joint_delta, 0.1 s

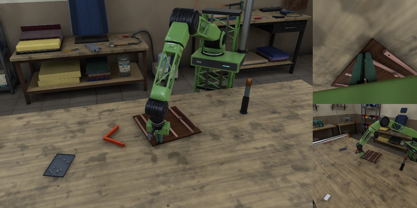R joints 0 64 77 -3 51 171, 974 -8 10, -21 -4 -98, 21 -98 0, 6. Torso joints 700. Base. Camera 1959 468 874, -77 -39 -50, -44 90 -1

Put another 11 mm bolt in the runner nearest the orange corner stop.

R500500500499501501494 B500500500
